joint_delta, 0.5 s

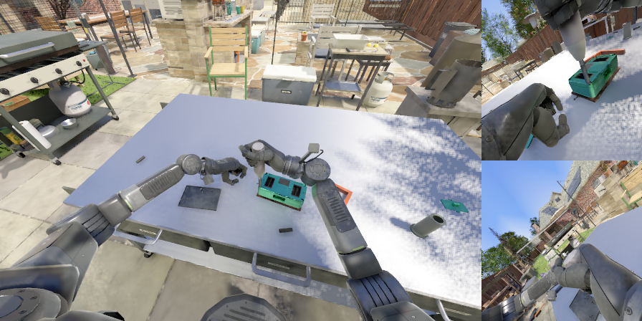R joints 37 5 -30 85 100 -53 14, 463 120 233, -50 87 -5, 85 50 18, 0, tips 37 64 103, 20 35 72, 5 33 72, -9 28 69, -21 27 68. L joints 40 42 -47 88 87 -38 -23, 537 136 33, 7 -41 -91, -72 61 -33, 1, tips 18 -35 106, 19 -59 108, 6 -43 74, -10 -40 66, -22 -39 59. Torso joints 266. Base. Head 14 42. Camera 105 21 597, 68 17 -71, 23 -97 -1

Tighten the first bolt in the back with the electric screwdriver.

R536536396548412557545500t497510494i501509479m499510484r498512482l499513477 L500500500499500500500500t500500500m500500500r500500500l500500501 B500500500
